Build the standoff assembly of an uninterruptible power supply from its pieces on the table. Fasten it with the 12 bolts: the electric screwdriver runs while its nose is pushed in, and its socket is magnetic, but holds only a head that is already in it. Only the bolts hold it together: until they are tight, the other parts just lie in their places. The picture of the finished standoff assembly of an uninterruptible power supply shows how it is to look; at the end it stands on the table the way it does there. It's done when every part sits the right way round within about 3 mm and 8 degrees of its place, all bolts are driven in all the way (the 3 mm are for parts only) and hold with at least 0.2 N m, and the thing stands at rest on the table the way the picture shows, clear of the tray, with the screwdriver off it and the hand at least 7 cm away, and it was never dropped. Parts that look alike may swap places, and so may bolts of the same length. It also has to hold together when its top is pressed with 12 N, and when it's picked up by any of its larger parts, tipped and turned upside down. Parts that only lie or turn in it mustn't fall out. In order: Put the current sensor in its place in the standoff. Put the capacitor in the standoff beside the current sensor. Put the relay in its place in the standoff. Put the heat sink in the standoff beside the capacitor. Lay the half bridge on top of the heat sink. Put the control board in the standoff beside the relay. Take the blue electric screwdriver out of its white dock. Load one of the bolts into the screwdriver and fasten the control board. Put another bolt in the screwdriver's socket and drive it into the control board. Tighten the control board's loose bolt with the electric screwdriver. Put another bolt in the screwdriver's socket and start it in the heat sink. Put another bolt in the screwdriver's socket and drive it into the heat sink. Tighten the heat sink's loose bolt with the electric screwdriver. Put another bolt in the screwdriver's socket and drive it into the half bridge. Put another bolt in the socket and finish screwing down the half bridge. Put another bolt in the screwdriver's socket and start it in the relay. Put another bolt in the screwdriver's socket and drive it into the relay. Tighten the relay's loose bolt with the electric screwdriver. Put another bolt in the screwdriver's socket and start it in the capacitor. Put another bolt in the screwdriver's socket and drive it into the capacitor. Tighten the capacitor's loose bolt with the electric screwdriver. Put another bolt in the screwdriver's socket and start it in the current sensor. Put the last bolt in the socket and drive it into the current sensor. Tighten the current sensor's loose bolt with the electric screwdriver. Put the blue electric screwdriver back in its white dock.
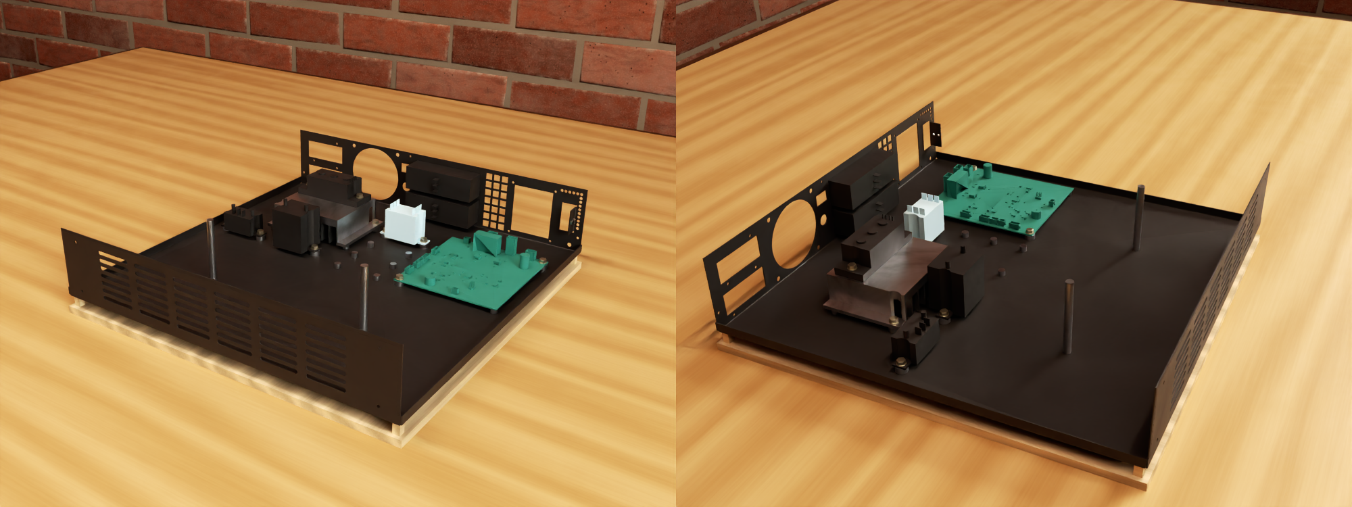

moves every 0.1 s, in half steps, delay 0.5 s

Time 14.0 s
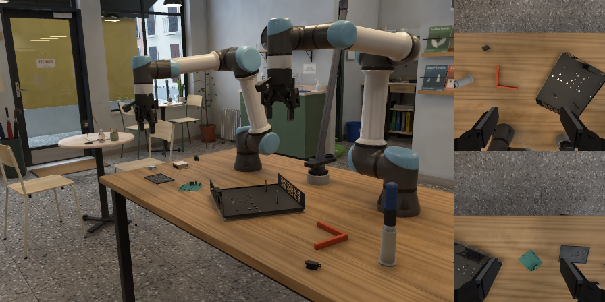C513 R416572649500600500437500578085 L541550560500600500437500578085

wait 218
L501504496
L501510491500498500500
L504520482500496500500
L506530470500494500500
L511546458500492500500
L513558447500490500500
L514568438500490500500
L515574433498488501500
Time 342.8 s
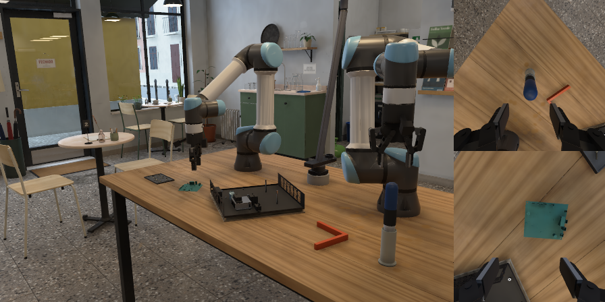C513 R461617673501600499515501599085 L609572499500600500401500514060

hold
hold
hold
hold
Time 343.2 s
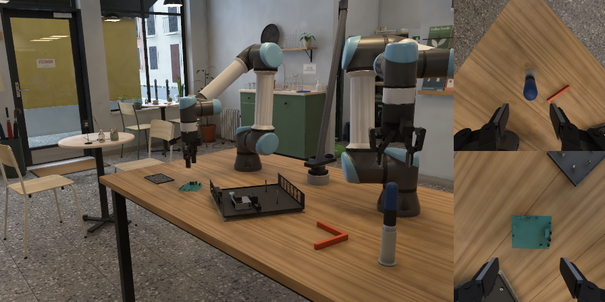C513 R456617681500600499519500598085 L609572499500600500401500514060

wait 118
R500500500500500500495
R499506504
R499512509500500500483
R500524517
R499536526500502500482
R497546533
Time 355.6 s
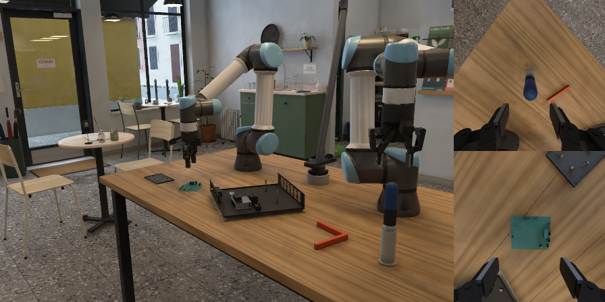C513 R456617681500600500519500598085 L609572499500600500401500514060

R498554537500502500490
R499554532
R497542522
R499528515
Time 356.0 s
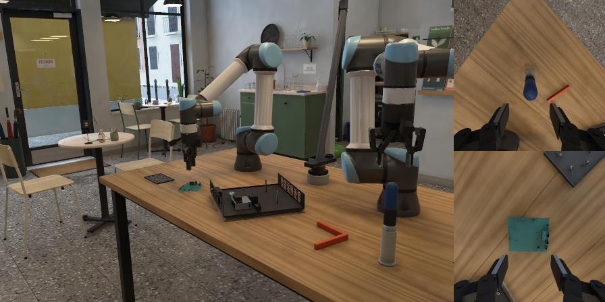C513 R456620683500600500519500598062 L609572499500600500401500514060

R500514506
hold
R500502500
hold
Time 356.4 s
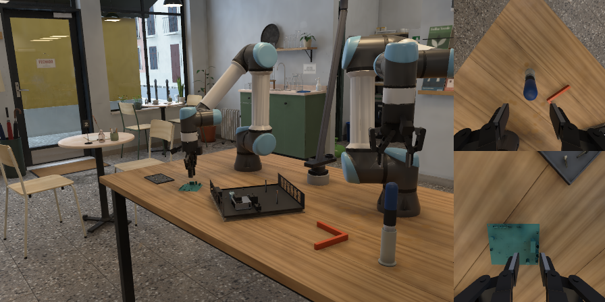C513 R455631690501600500521500598031 L609572499500600500401500514060

hold
hold
hold
hold
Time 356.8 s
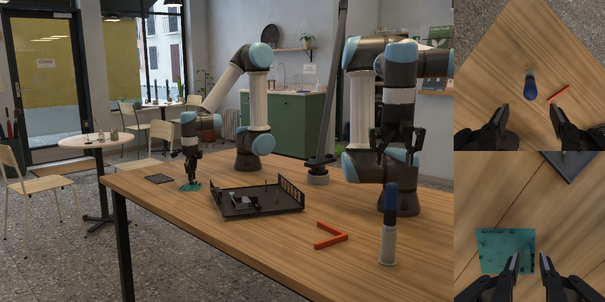C513 R455635692500600500521500598031 L609572499500600500401500514060

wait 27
R500502500
R500506500
R500510500
R501514502
R500516500
R500512500
R500508500
hold
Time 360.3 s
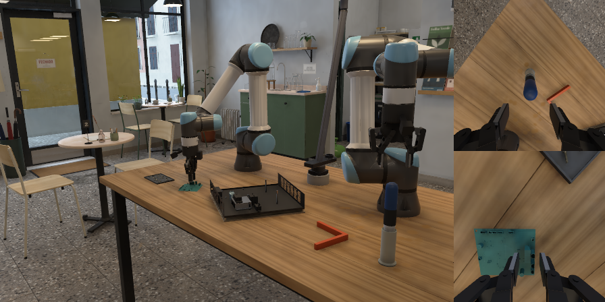C513 R455636692500600500521500598031 L609572499500600500401500514060

hold
R500500500500500500476
R500500500
hold
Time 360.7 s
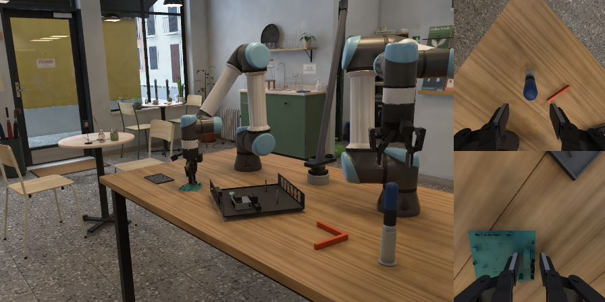C513 R455639692500600500521500598031 L609572499500600500401500514060

hold
hold
hold
hold
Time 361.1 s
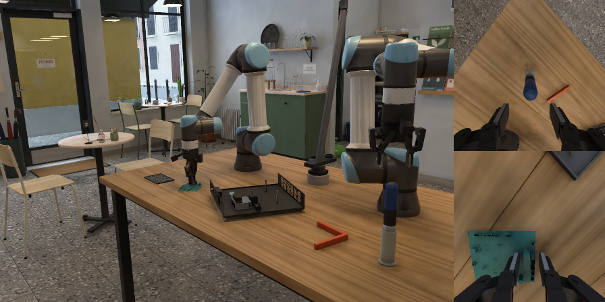C513 R455640692500600500521500598018 L609572499500600500401500514060

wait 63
R500496500
R500492500
R501482497
R503474497499496498500
R509460488499486498500
R515448478500476500500
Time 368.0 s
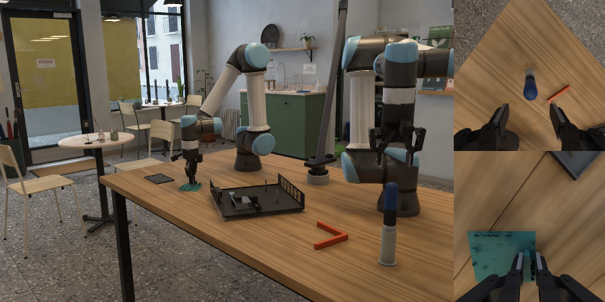C513 R455639692500600500521500598015 L609572499500600500401500514060

R526440465500462500500
R533436456500450500500
R540440450500442500500
R544448444499436498500
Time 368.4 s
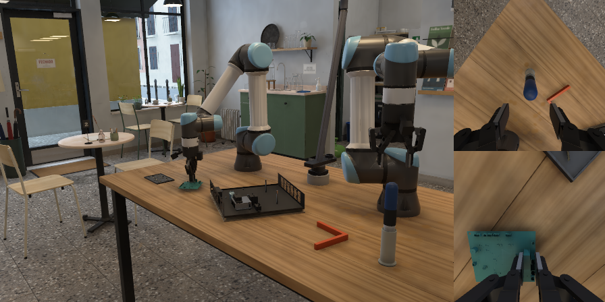C513 R455636692501600500519500598015 L609572499500600500401500514060

R545462442501434497500
R546474439501434497500
R546486439499432498500
R546494439497432499500
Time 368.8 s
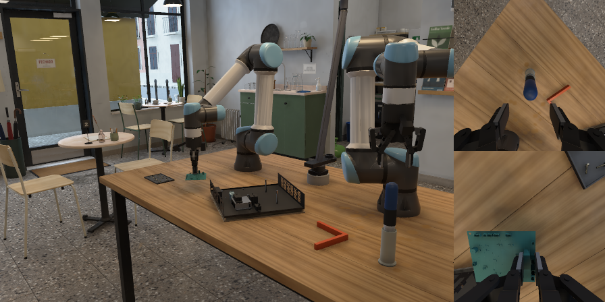C513 R461623685500600500491500600015 L609572499500600500401500514060

R546504439497432499500
R546510439499432498500
R546522439499432498500
R545532440498432501500
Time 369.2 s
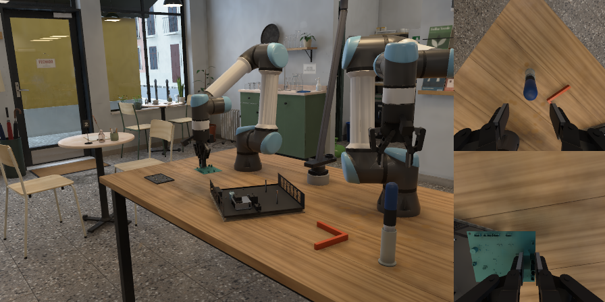C513 R471614672500600501445499583015 L609572499500600500401500514060

R542542445498436501500
R539546448497442499500
R530548460499454498500
R524548471499466498500
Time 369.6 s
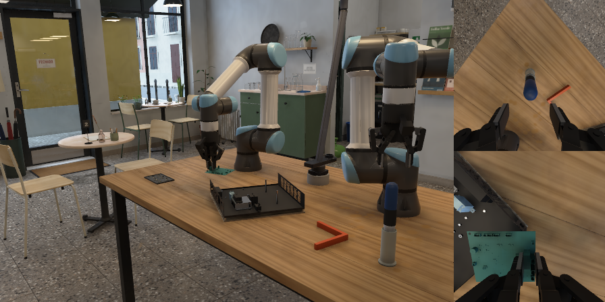C513 R481614659500600501411500545015 L609572499500600500401500514060

R515542482497480499500
R506534494498490501500
R502524499
R500516500
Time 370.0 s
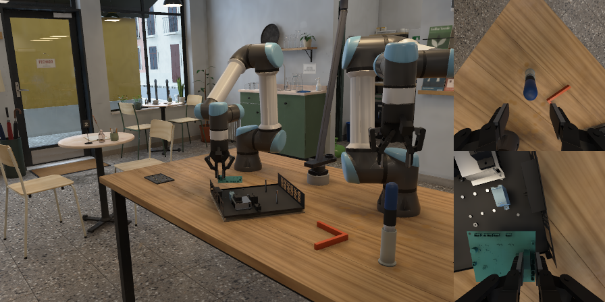C513 R491622646499600501400500497015 L609572499500600500401500514060

hold
hold
R500500500
hold
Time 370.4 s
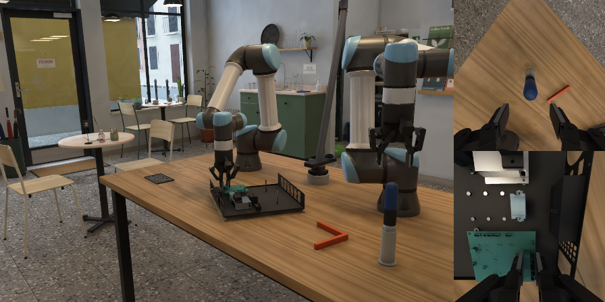C513 R494631642500600501402500479015 L609572499500600500401500514060

hold
hold
hold
hold
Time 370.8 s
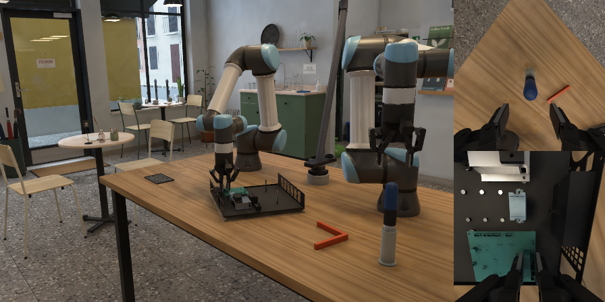C513 R494633642500600501402500479015 L609572499500600500401500514060

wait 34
R500502500497500499500
R501504502
R501506502
hold
R500504500
R500504500
R500506500
R500500500
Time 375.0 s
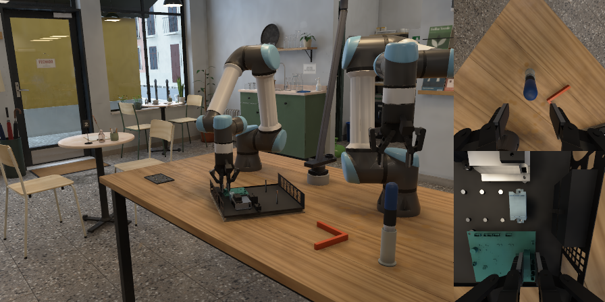C513 R495634642500600500402500479015 L609572499500600500401500514060

hold
hold
hold
hold
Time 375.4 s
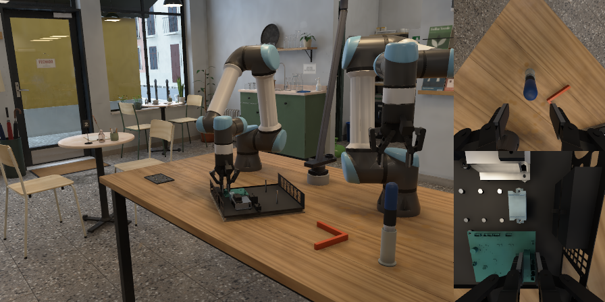C513 R494635642500600500402500479015 L609572499500600500401500514060

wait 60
R500500500500500500514
R500500500500500500508
hold
hold
hold
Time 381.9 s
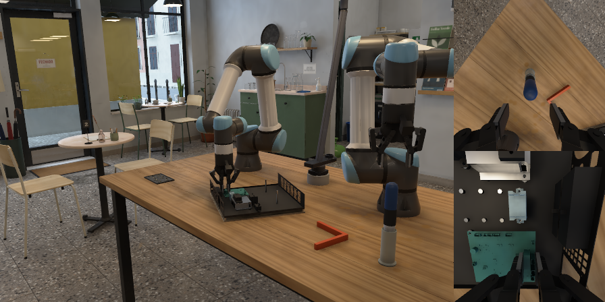C513 R495635642500600500402500479015 L609572499500600500401500514060

hold
hold
R500496500
R500492500
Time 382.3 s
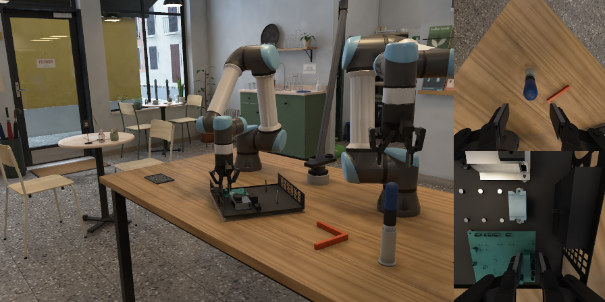C513 R495635642500600500402500479024 L609572499500600500401500514060

R500484500
R500474500
R499466503500502500500
R495460504500504500503
R487458511500508500500
R476460523500514500508
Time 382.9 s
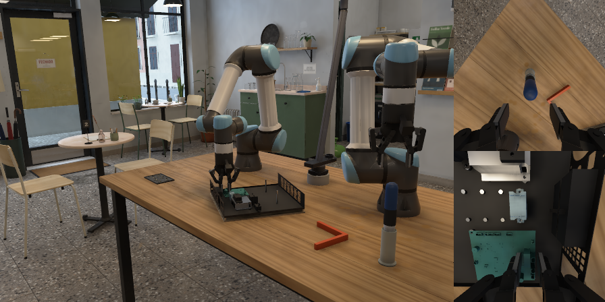C513 R495634642500600500402500479023 L609572499500600500401500514060

R461464539502524499500
R448468550502532499506
R438476560502538499500
R432480566502542499507
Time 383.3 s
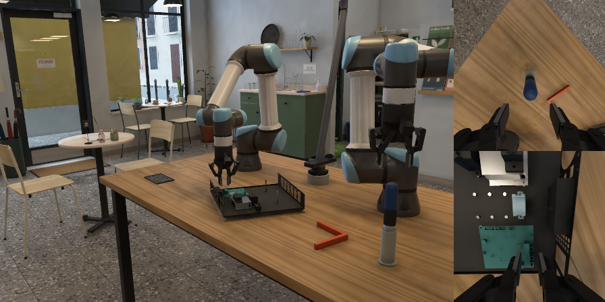C513 R494626643500600499402500481027 L609572499500600500401500514060

R427482570500544500500
R427486570502544499507
R425490569503546501500
R425492571503546501506
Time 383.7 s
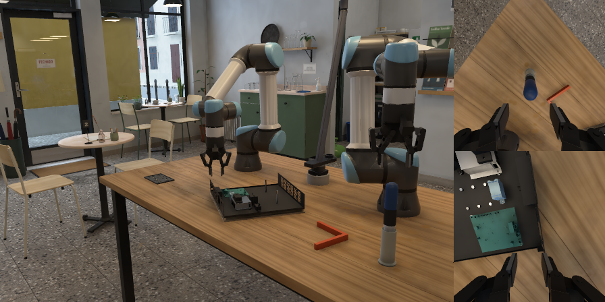C513 R484618652500600499400500501037 L609572499500600500401500514060

R425496571503546501500
R423498571503546501507
R425500569502544499500
R423500571503546501506
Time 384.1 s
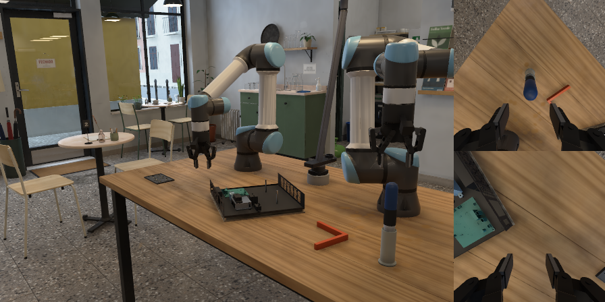C513 R468614667501600499406501534050 L609572499500600500401500514060

R423504571503546501500
R423510571503546501507
R425514571503546501500
R429514569501544502506
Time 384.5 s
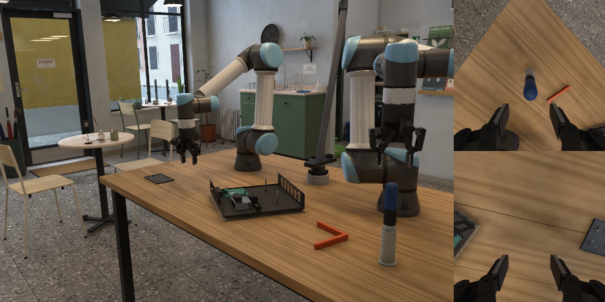C513 R452613683501600499424501564062 L609572499500600500401500514060

R427516570501544502500
R431516564503542501503
R440514557503536501500
R451514547501530502500
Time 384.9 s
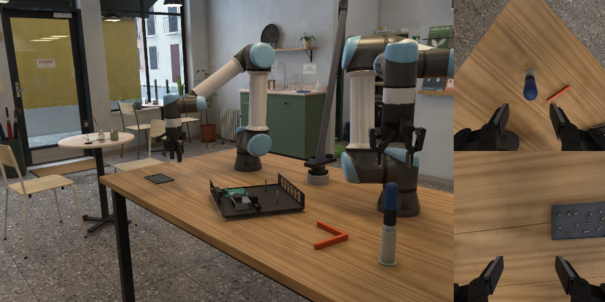C513 R435615699501600500450501587075 L609572499500600500401500514060

R466510531501520502500
R479506518503512501500
R491502510503506501500
R497500503500502500500
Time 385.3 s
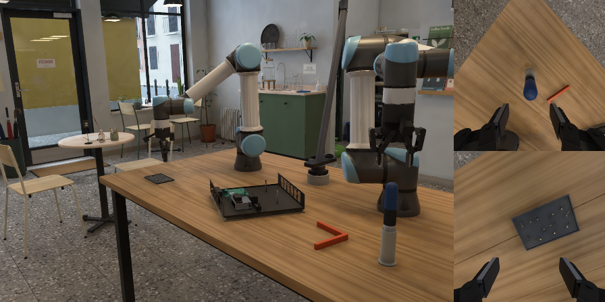C513 R419618714501600500481500598084 L609572499500600500401500514060

hold
hold
hold
hold
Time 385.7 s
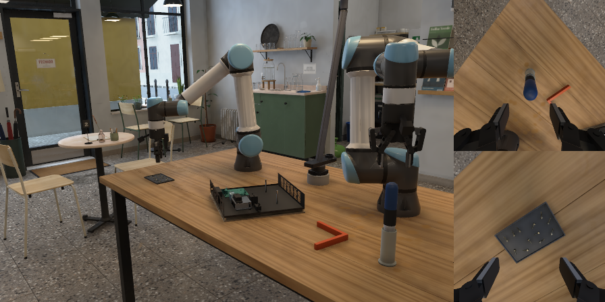C513 R413620720501600500495500600084 L609572499500600500401500514060

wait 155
L500500500500500500503
R502500499500496500500 L500506500500500500503
R502502499499492498493 L501514502500500500493
R506504498500482494500 L499528504
R508508497499470492490 L498542505500500500496
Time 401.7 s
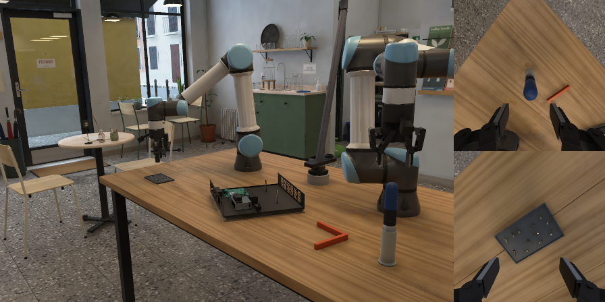C513 R413620720501600500496500600084 L609572499500600500401500514060

R511510496498458488500 L498556505
R516512497497450484490 L498562505498500501497
R518514498494444483500 L499562504
R520516497492440484489 L501556502
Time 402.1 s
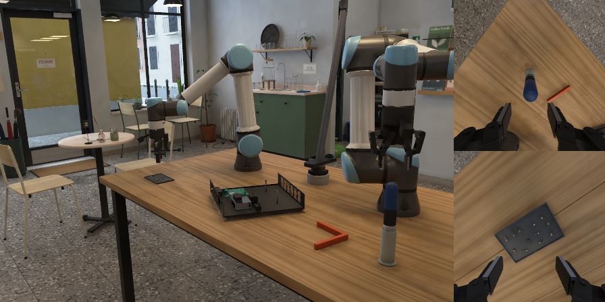C513 R413620720502600500491500600077 L609575499500600500401500514054

R520516495490440482500 L500546500
R520514495487440481490 L500534500
R520514495485438482500 L500524500
R520516495483440483490 L500512500500500500460
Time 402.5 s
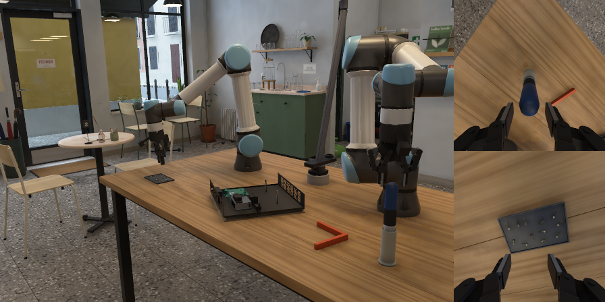C513 R416622719511599500458505591055 L609587500500600500401500514047

R518516496481444481500 L499506503500500500460
R516516497479446482494 L498502501500500500460
R516518497482452485500
R512522498485462488500 L500502500
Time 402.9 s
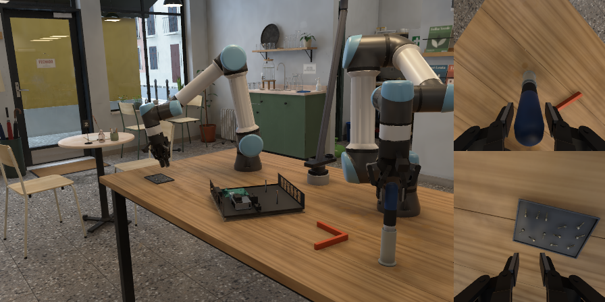C513 R420626719524597500423519561032 L609596500500600500401500514047

R508524499488476491500
R506524498492484494500
R504518499
R500512500500498500503
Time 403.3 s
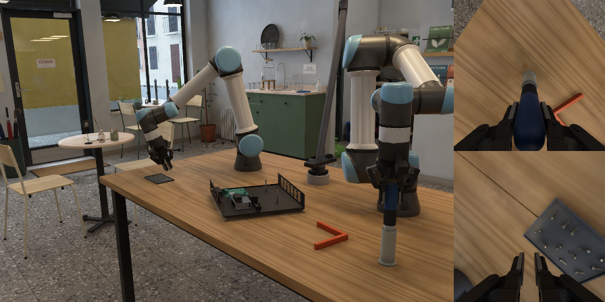C513 R424629718537593500409536520014 L609597500500600500401500514032

hold
R500502500500500500495
hold
hold
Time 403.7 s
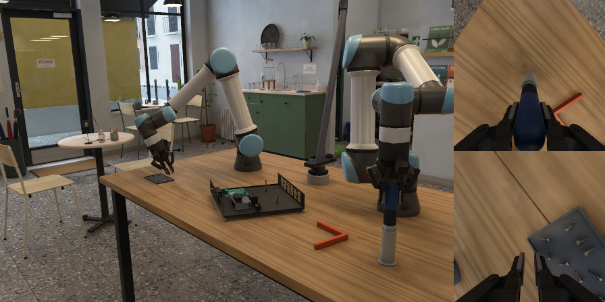C513 R426634717542591500409542501015 L609597500500600500401500514032

hold
hold
hold
hold
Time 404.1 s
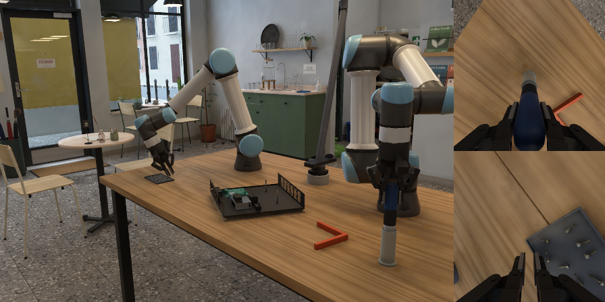C513 R426636717542591500409542501014 L609597500500600500401500514032

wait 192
R500502500500496500500 L500500500
R499504503500486500500 L498496501
R497506503500478500500 L499488503
R497506503500474500500 L501476502
R499506503500480500500 L500464500
R501508502500490500500 L499454498
R500510500 L500450500
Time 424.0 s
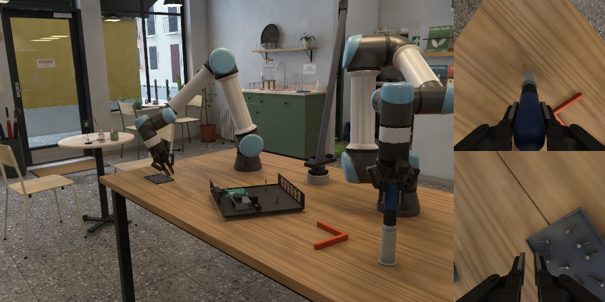C513 R426636717542591501409542498013 L609597500500600500401500514032

L500450500
R497504499 L500450500
R494502500 L500448500
R491502499 L499448498
